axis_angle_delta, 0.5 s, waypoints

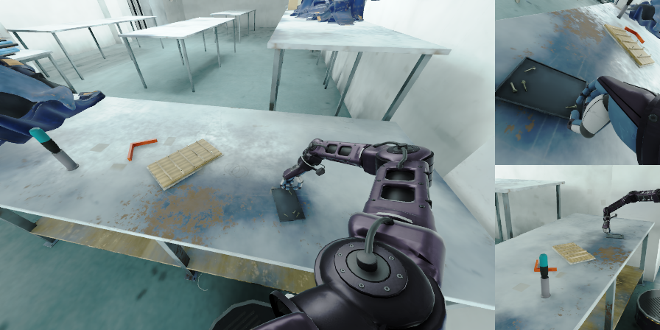R 372 -438 14, -27 4 -96, 65 74 -15, 6, tips 14 26 90, 15 53 91, 5 37 62, -8 34 55, -18 33 50. Base. Head -34 44. Camera 118 -49 580, 59 -40 -70, -56 -83 0

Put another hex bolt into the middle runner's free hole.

position: -0.3 0.5 -1.3; rotation: 1.00 0.02 0.07 0.1; gripper: 0.6; thumb: 0.0 0.0 0.0; index: 0.0 -0.1 0.0; middle: 0.0 0.0 -0.1; ring: 0.0 0.0 -0.1; little: 0.0 0.0 0.0
base: 0.0 0.0 0.0
